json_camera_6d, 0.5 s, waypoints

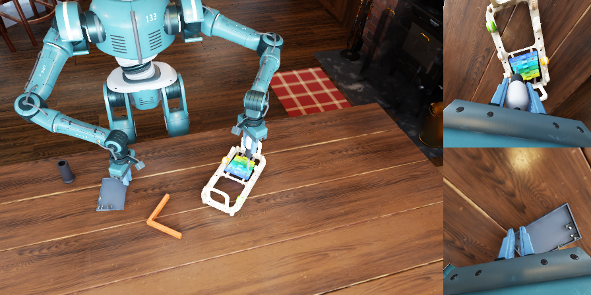R -355 122 1316, -3 69 72, -27 69 -67, 12. L 101 -4 1260, -2 70 72, -55 -61 58, 34. Base. Camera 1074, 2 -69 -72
{"right": {"position": [-0.355, 0.122, 1.316], "rotation": [0.963, 0.213, -0.168, -0.270, 0.692, -0.670], "gripper": 0.012}, "left": {"position": [0.101, -0.004, 1.260], "rotation": [-0.838, 0.379, -0.393, -0.545, -0.608, 0.577], "gripper": 0.034}, "base": [0.000, 0.000, 0.000]}

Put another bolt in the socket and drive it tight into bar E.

{"right": {"position": [-0.355, 0.122, 1.316], "rotation": [0.961, 0.216, -0.172, -0.275, 0.691, -0.669], "gripper": 0.012}, "left": {"position": [0.099, -0.005, 1.259], "rotation": [-0.832, 0.385, -0.399, -0.554, -0.609, 0.568], "gripper": 0.000}, "base": [0.000, 0.001, 0.000]}
